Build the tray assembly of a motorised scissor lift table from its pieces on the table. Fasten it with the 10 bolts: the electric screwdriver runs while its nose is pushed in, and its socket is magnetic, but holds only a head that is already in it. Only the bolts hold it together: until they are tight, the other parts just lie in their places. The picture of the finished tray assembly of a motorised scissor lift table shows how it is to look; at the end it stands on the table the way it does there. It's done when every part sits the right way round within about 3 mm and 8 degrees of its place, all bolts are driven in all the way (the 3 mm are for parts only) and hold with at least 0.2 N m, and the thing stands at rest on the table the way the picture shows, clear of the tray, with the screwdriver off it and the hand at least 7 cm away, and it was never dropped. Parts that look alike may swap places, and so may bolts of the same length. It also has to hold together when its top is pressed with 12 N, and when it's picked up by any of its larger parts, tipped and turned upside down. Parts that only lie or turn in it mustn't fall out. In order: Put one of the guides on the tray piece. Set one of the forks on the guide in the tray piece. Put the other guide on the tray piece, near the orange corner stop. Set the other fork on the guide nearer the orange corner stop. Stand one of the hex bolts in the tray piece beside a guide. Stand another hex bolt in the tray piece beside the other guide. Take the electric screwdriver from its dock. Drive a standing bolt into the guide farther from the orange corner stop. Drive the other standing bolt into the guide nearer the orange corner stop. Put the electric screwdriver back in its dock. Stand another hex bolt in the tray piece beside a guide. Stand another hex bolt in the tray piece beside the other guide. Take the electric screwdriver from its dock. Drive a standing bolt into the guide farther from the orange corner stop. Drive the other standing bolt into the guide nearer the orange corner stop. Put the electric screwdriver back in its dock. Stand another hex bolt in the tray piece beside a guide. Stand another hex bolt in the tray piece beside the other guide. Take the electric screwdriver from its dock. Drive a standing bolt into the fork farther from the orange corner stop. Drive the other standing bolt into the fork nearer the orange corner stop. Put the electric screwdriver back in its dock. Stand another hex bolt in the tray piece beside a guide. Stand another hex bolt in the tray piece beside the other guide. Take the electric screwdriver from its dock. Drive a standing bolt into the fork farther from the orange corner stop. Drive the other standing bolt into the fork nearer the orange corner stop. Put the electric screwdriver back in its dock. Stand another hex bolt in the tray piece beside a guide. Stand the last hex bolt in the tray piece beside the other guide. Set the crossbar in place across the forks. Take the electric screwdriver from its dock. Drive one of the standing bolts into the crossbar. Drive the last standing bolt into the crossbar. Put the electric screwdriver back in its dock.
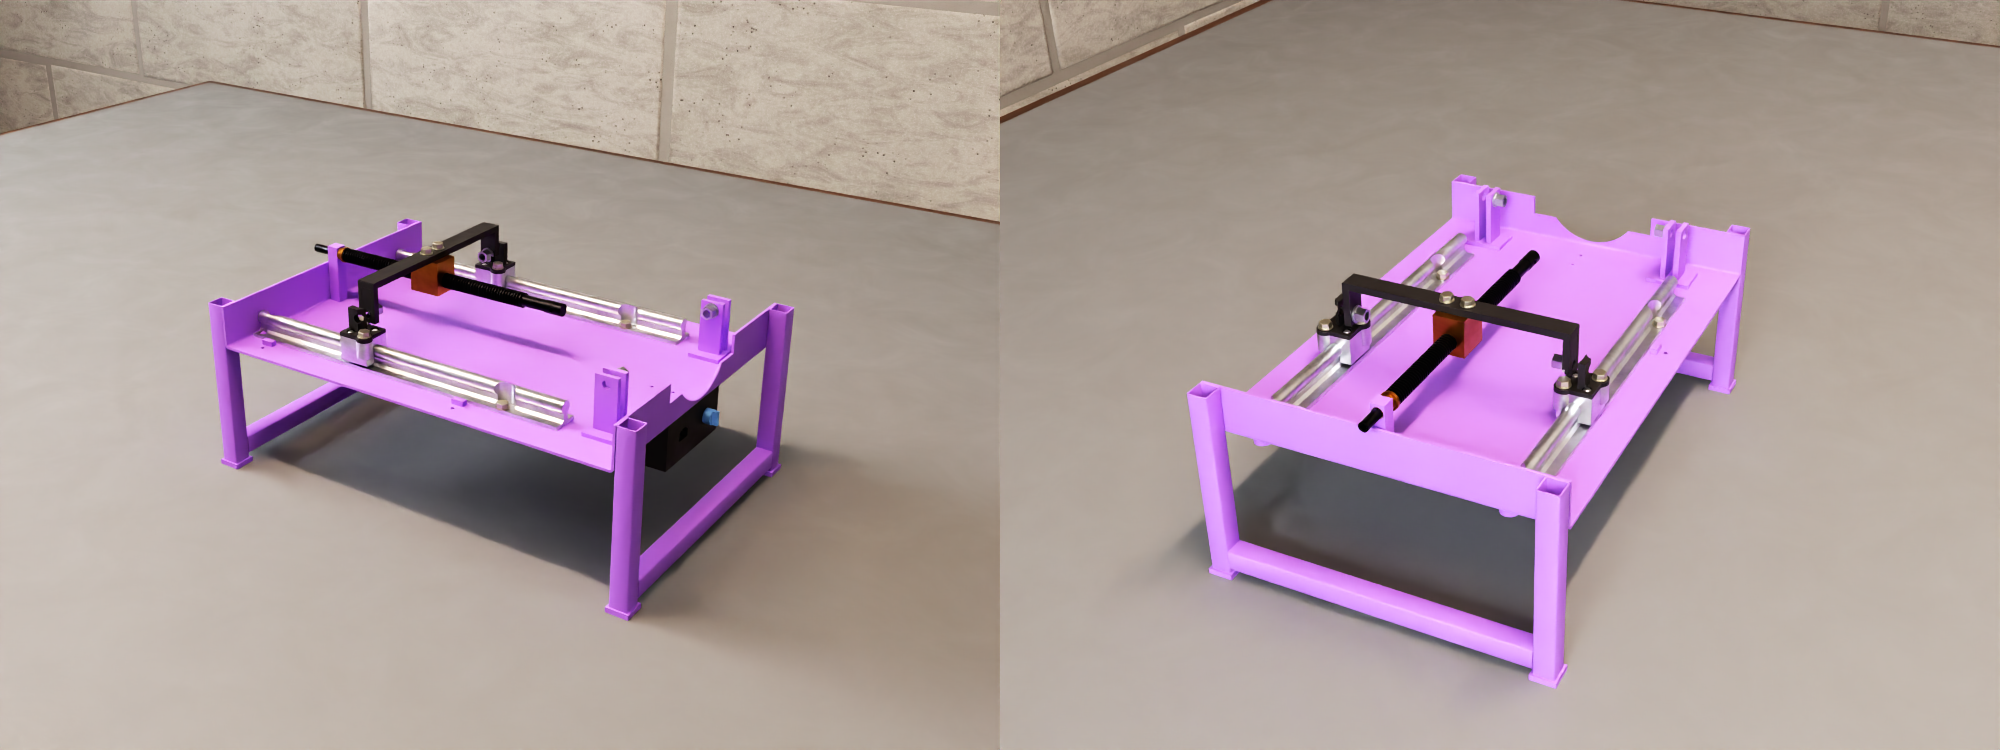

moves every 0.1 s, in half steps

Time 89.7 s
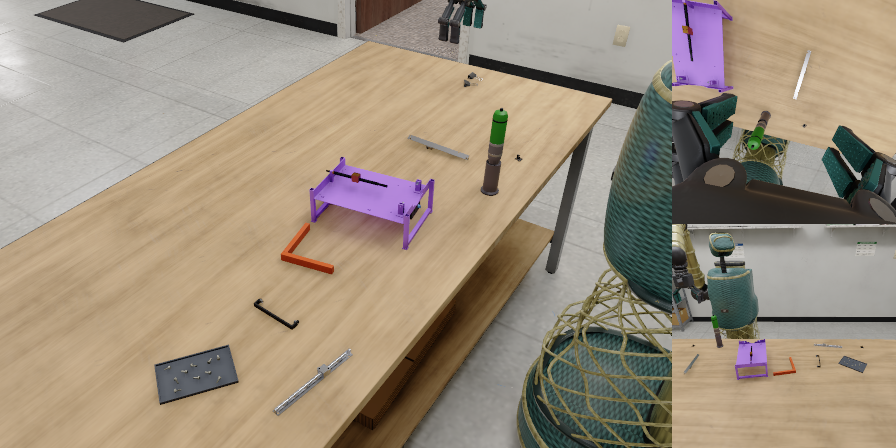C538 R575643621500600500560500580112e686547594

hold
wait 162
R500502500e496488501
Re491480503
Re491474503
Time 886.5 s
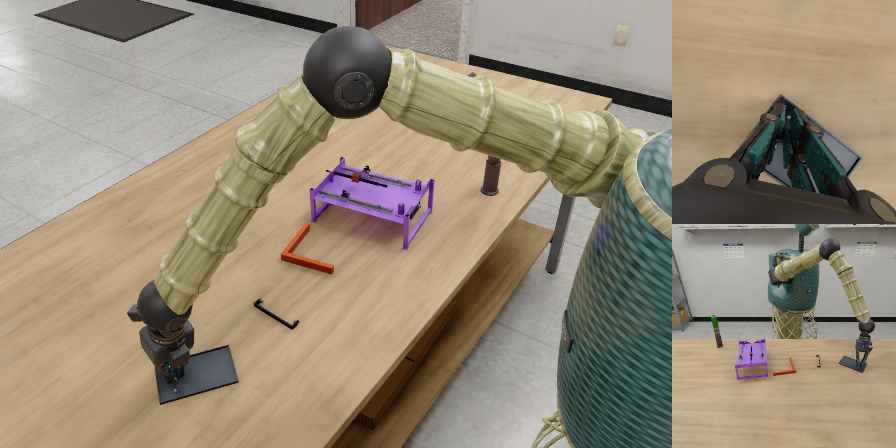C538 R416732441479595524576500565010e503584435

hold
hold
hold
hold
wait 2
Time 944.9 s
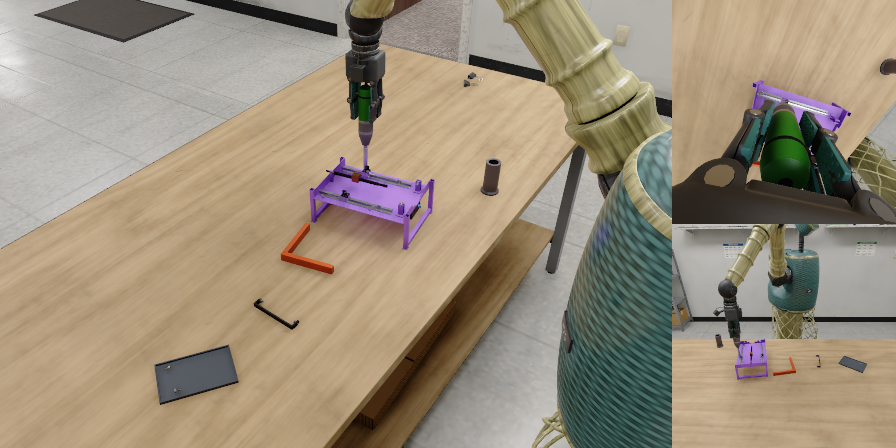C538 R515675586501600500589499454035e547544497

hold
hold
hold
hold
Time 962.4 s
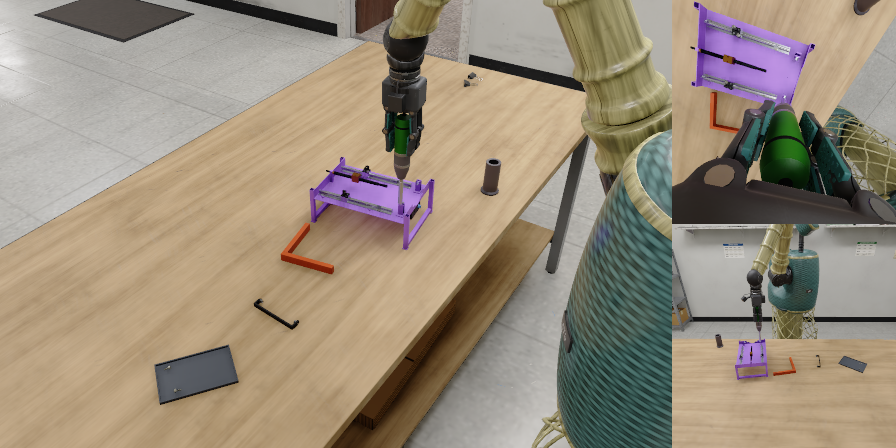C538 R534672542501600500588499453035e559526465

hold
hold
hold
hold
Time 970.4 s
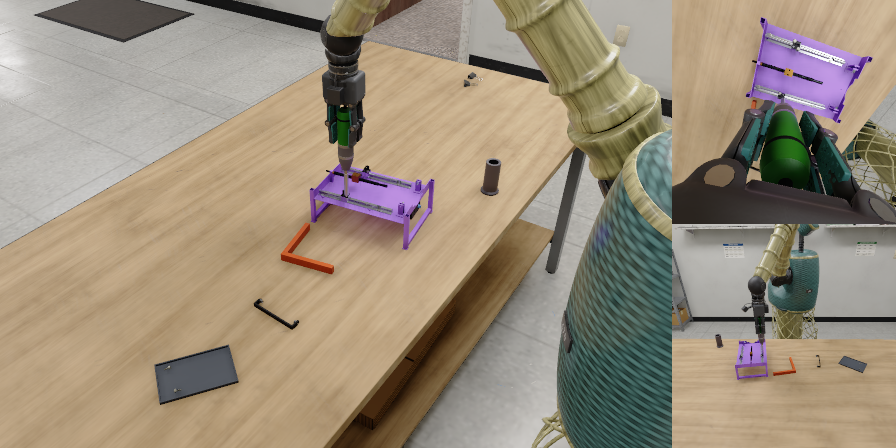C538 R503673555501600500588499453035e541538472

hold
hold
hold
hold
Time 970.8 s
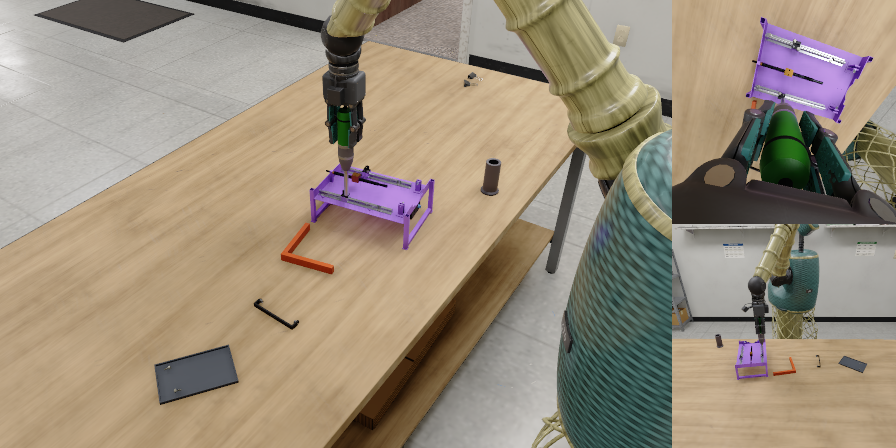C538 R503673555501600500588499453035e542538472

R500506497
hold
hold
hold
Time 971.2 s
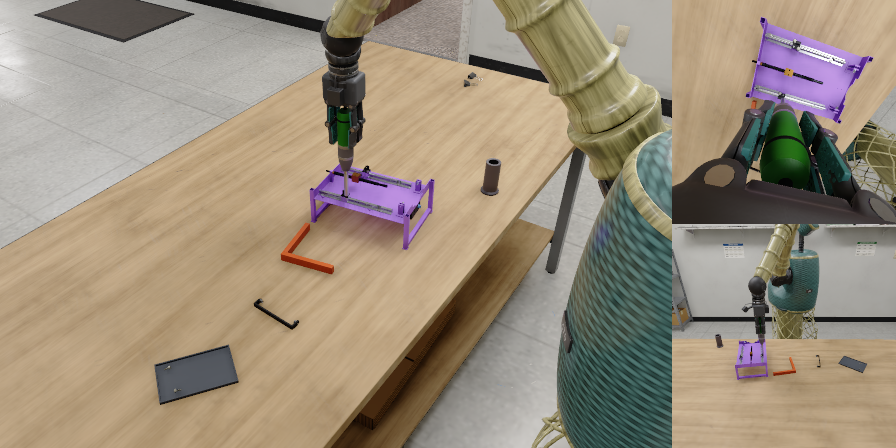C538 R503674555501600501588499453035e541539471

R500506500
hold
hold
R501506499
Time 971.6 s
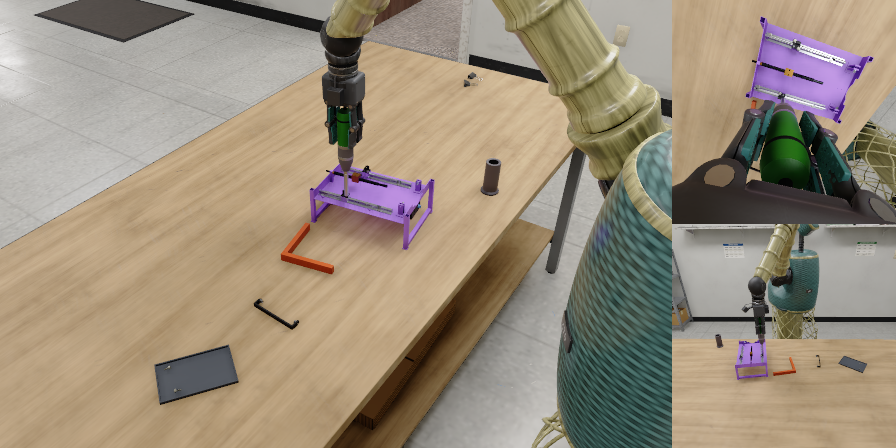C538 R503674555501600500588499453035e541539472

hold
hold
hold
hold
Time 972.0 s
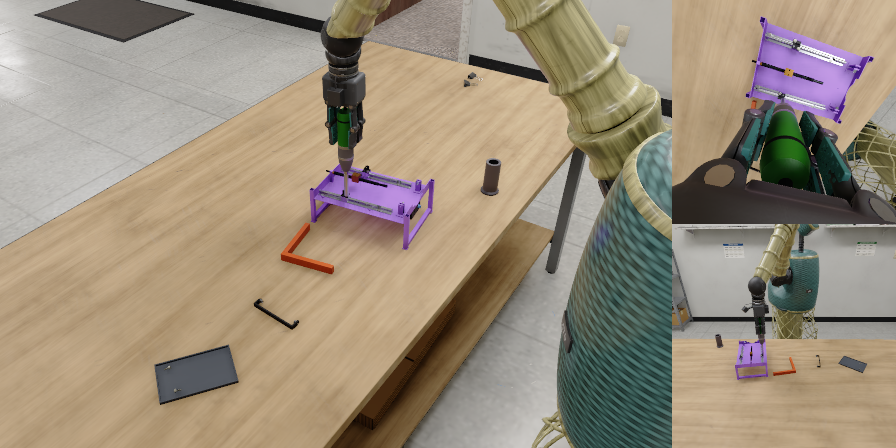C538 R503674555501600500588499453035e541539472

R501506499
hold
hold
hold
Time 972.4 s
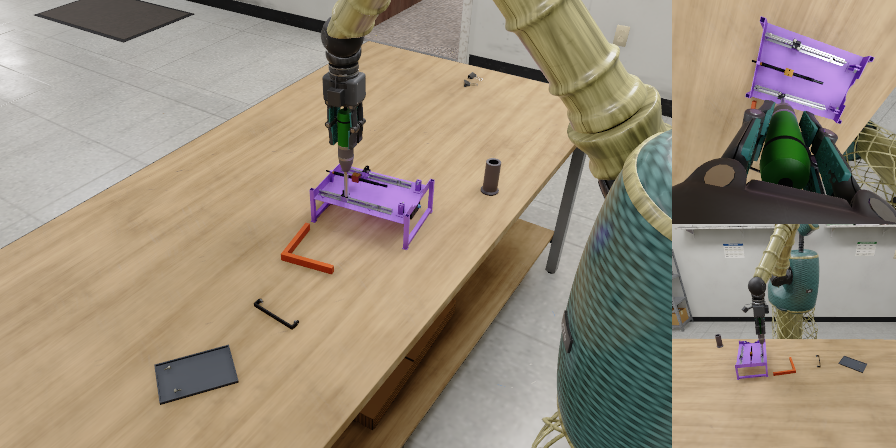C538 R503674555501600500588500453035e541539472

R500506500
hold
R501506499
hold
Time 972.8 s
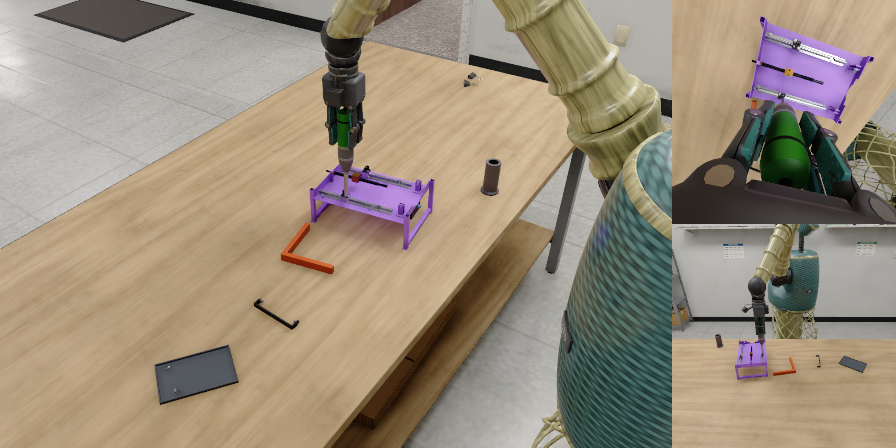C538 R503674555501600500588499453035e541539472

R501506499
hold
hold
hold
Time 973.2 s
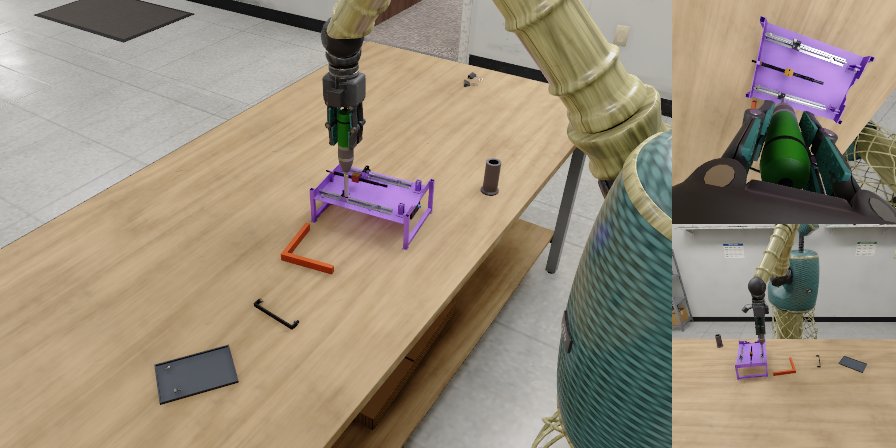C538 R503674555501600500588499453035e541539472

R501506499
hold
hold
R500506500
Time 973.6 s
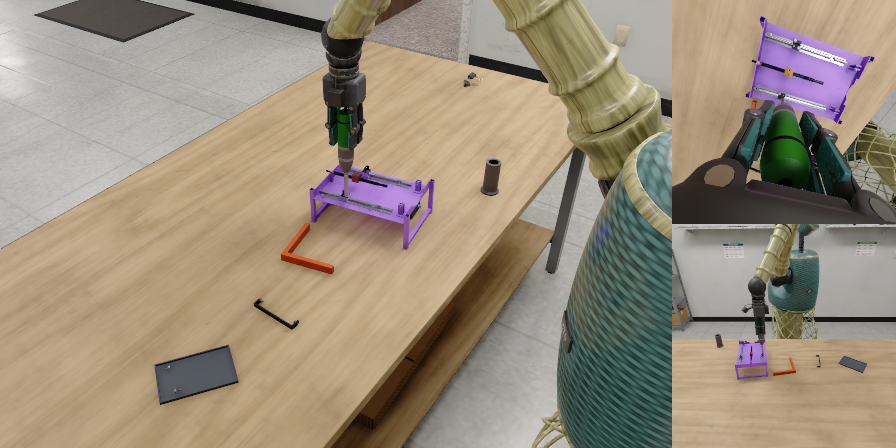C538 R503674555501600500588500453035e541539472

hold
hold
R501508499
hold
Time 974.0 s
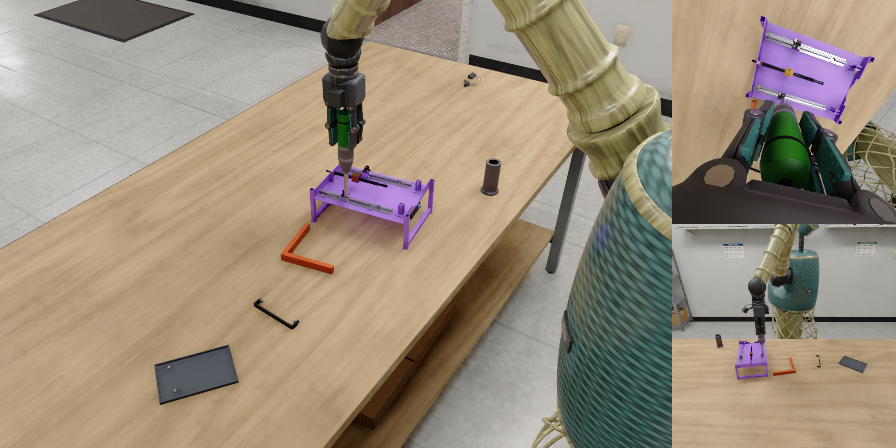C538 R503675555501600500588499453035e541539473

hold
hold
hold
hold
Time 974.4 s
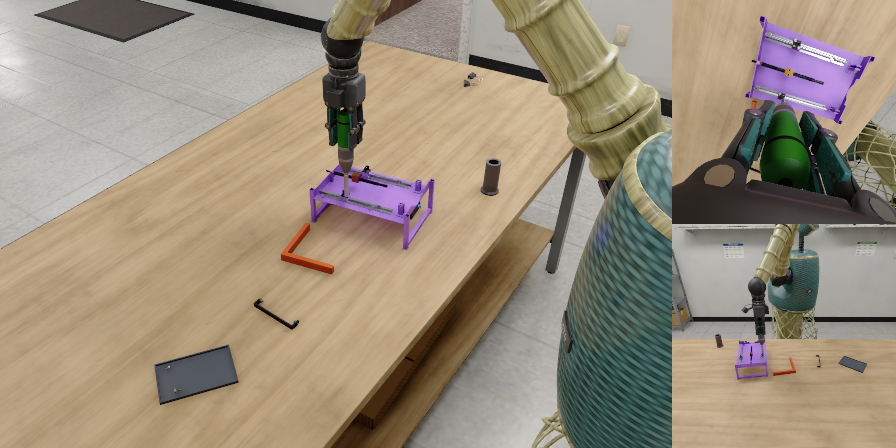C538 R503675555501600500588499453035e541539472

Re528488534
hold
hold
hold
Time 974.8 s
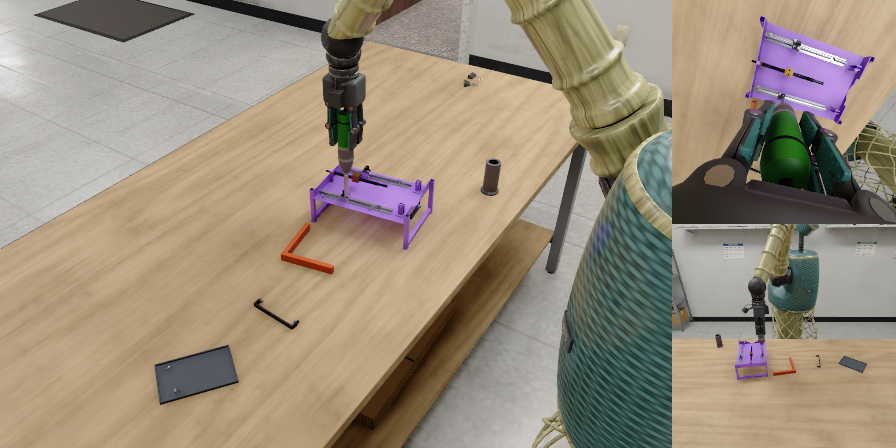C538 R503675555501600500588499453035e545537477

hold
R500506497
hold
hold
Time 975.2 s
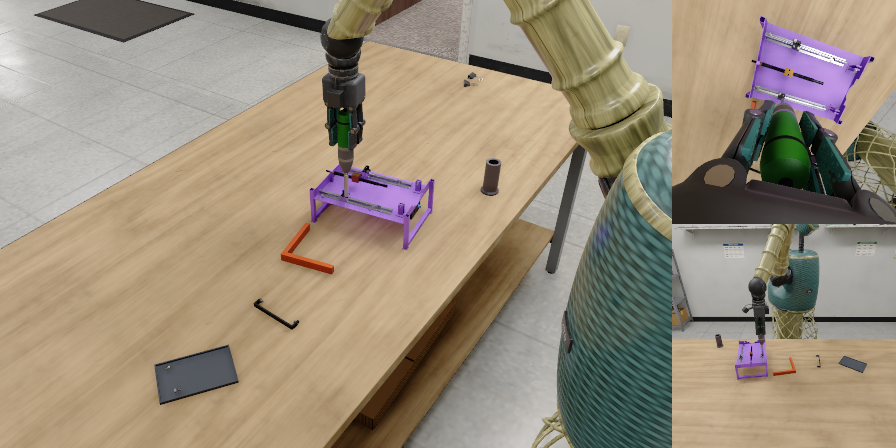C538 R503675555501600501588499453035e545537476

hold
hold
hold
hold
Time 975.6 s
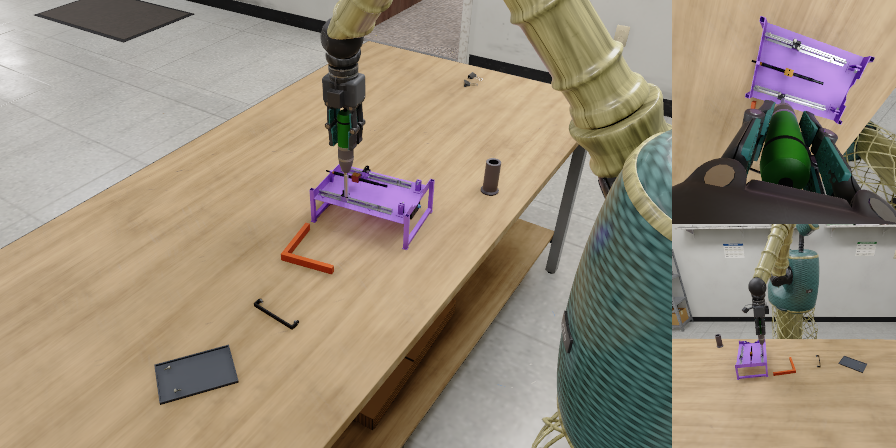C538 R503675555501600501588499453035e545537476

hold
hold
hold
hold
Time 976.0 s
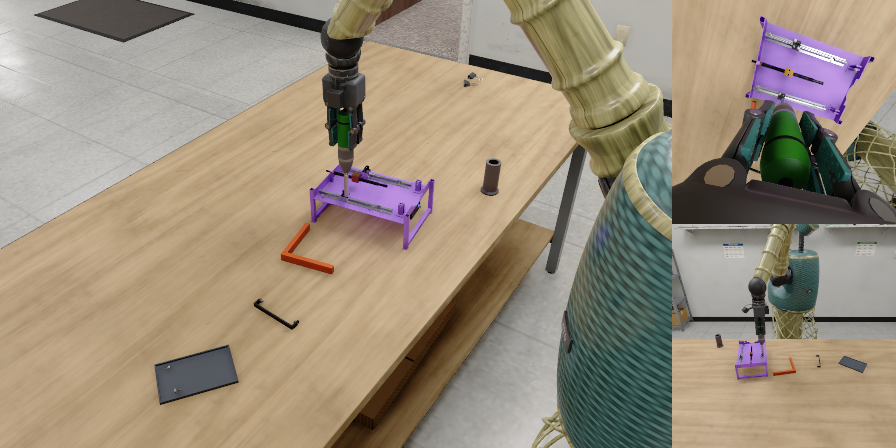C538 R503675555501600501588499453035e545537476

hold
hold
hold
hold
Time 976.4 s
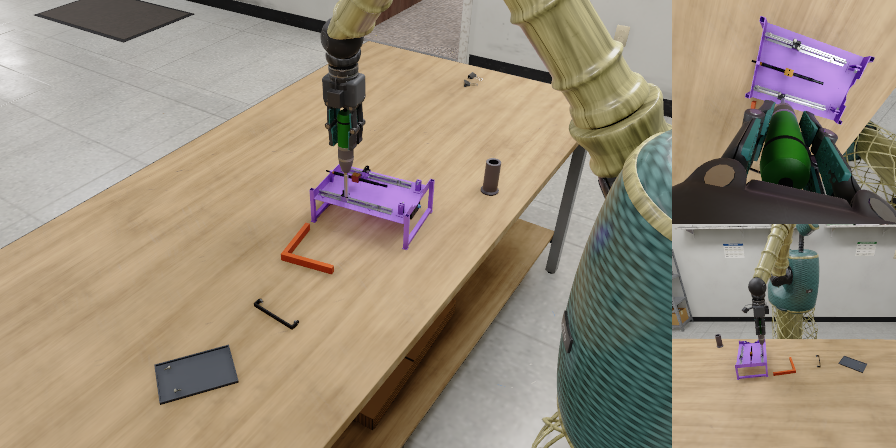C538 R503675555501600501588499453035e545537476

hold
hold
hold
hold
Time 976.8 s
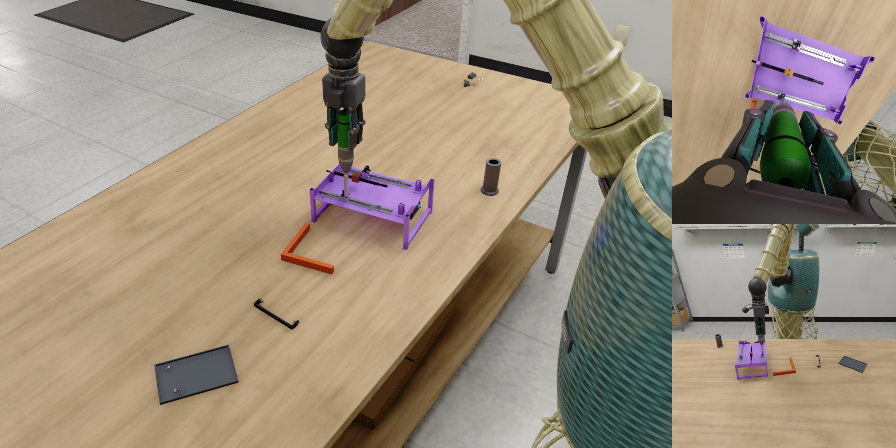C538 R503675555501600501588499453035e545537476

hold
hold
hold
hold
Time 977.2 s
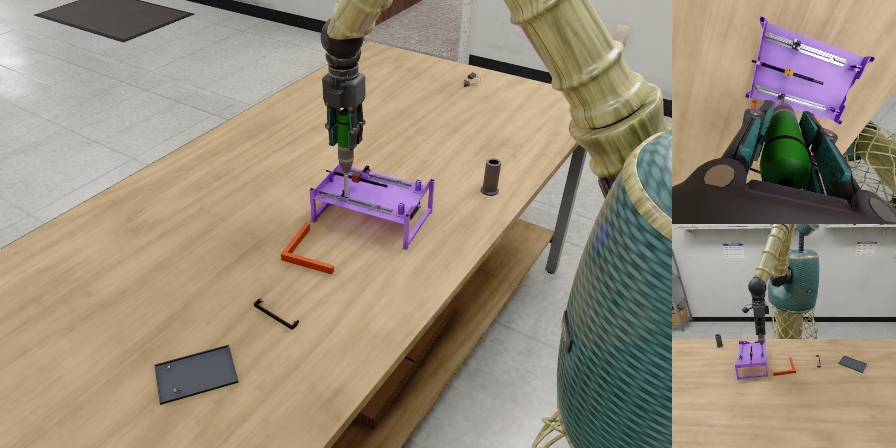C538 R503675555501600501588499453035e545537476

hold
hold
hold
hold
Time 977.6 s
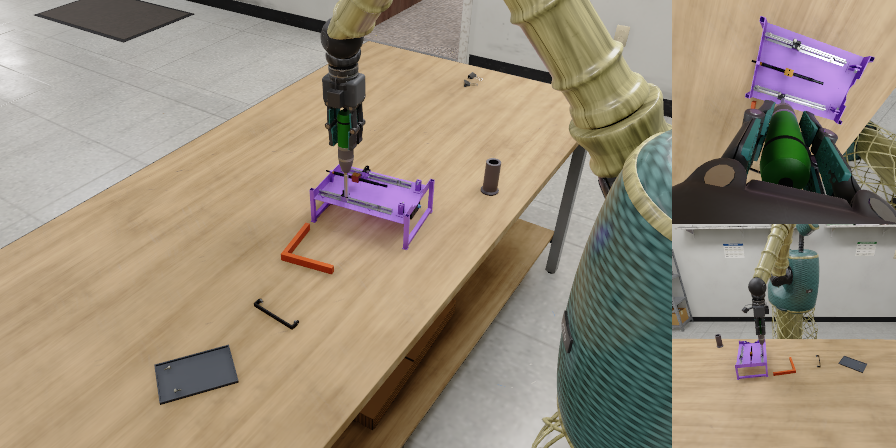C538 R503675555501600501588499453035e545537476

hold
hold
hold
hold
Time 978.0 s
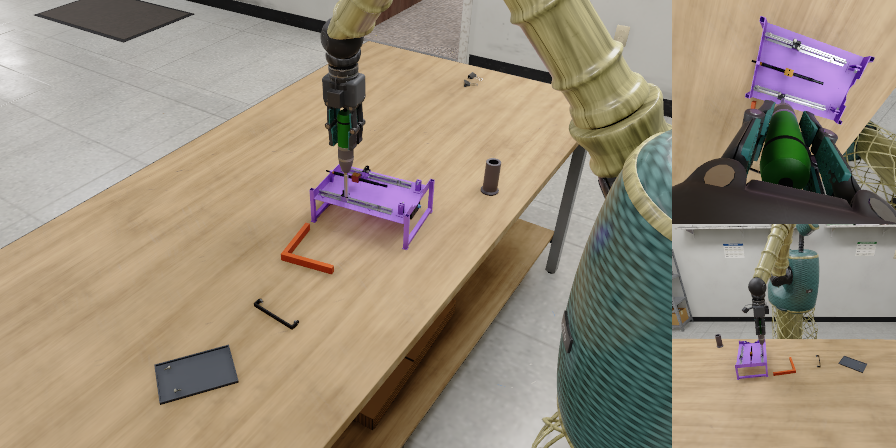C538 R503675555501600501588499453035e545537476

hold
hold
hold
hold
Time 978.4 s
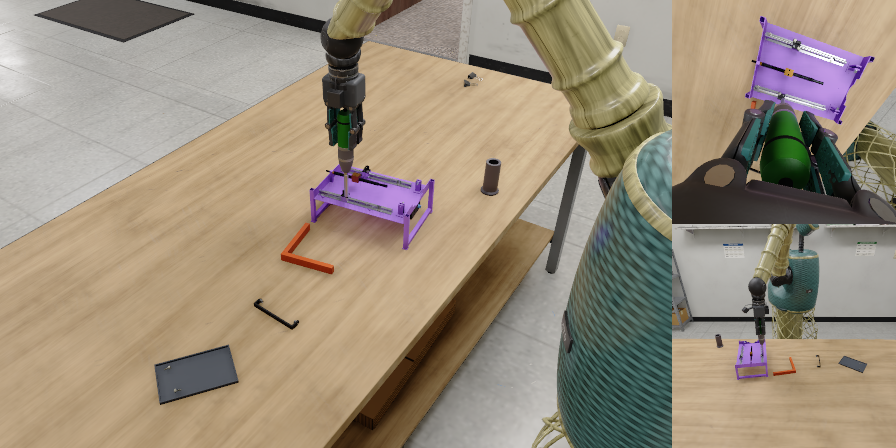C538 R503675555501600501588499453035e545537476

hold
hold
hold
hold
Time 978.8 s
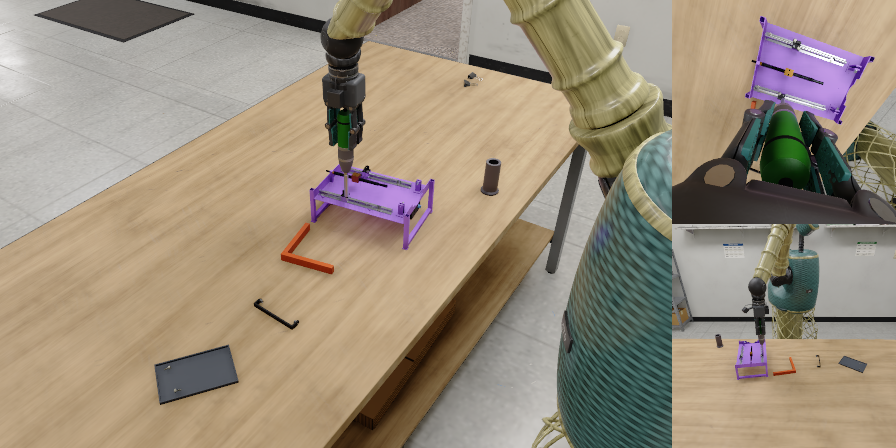C538 R503675555501600501588499453035e545537476

hold
hold
hold
hold
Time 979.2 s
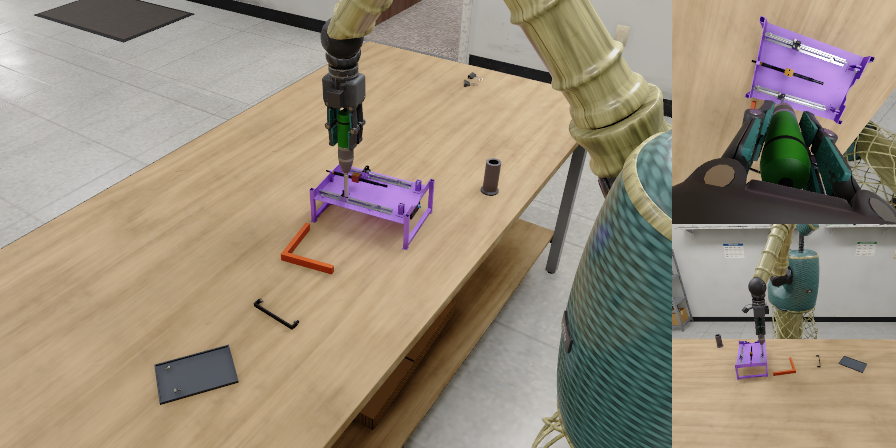C538 R503675555501600501588499453035e545537476

hold
hold
hold
hold
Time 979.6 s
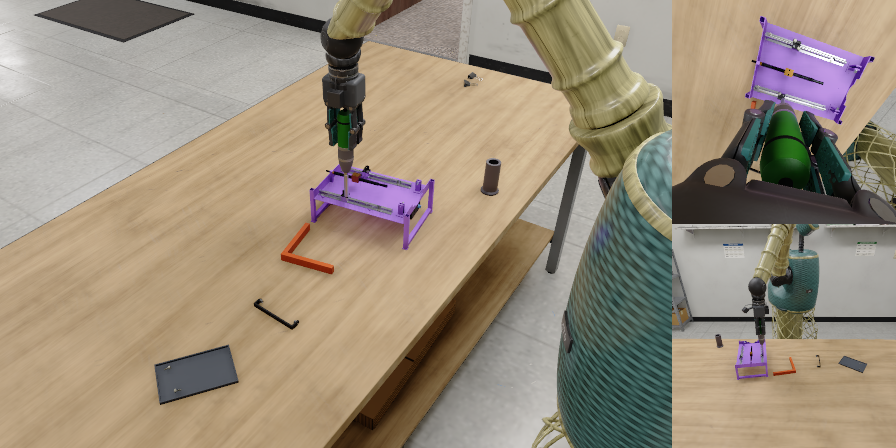C538 R503675555501600501588499453035e545537476

hold
hold
hold
hold
